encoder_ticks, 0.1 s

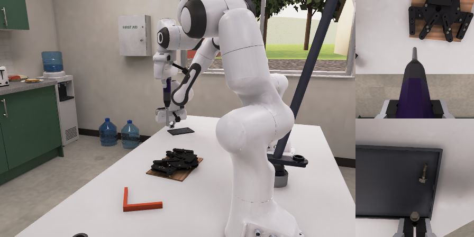R joints -30 36 16 119 -20 28 46, 627 -481 36, 0 0 -100, 70 71 0, 3. L joints 30 17 20 93 -7 70 51, 503 -113 357, 2 0 -100, 0 100 0, 34. Camera 17 1080 545, 33 -91 -26, -94 -34 -1
1711,2453,2233,3398,1822,2371,2569,3,2386,2243,2275,3110,1968,2841,2630,34

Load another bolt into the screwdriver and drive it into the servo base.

1681,2393,2270,3422,1870,2408,2544,0,2386,2242,2275,3109,1967,2842,2630,24
